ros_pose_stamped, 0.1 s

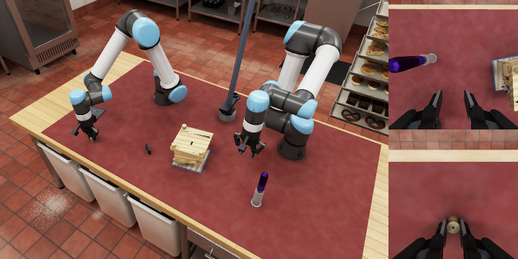R 579 -543 32, -1 0 -100, 0 -100 0, 21. L 415 275 241, 1 0 -100, 0 -100 0, 40. Camera 1221 484 1143, -62 -36 -70, -52 86 2
right_pose: {position: {x: 0.5790, y: -0.5431, z: 0.0320}, orientation: {x: -1.000, y: -0.001, z: 0.004, w: 0.000}}
right_gripper: {position: 0.0215}
left_pose: {position: {x: 0.4147, y: 0.2748, z: 0.2411}, orientation: {x: -1.000, y: -0.002, z: -0.004, w: 0.001}}
left_gripper: {position: 0.0404}

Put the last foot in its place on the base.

right_gripper: {position: 0.0094}
left_pose: {position: {x: 0.4151, y: 0.2759, z: 0.2411}, orientation: {x: -1.000, y: -0.002, z: -0.004, w: 0.001}}
